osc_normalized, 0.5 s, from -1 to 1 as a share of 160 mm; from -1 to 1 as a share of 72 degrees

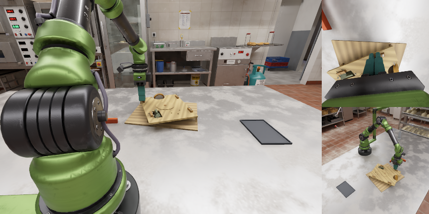R 475 -53 59, 0 0 -100, 100 0 0, 6. Camera -174 -122 314, 90 -2 -43, -3 -100 -1

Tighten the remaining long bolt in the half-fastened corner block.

[0.009, -0.003, 0.000, 0.002, -0.005, -0.138, 0.80]
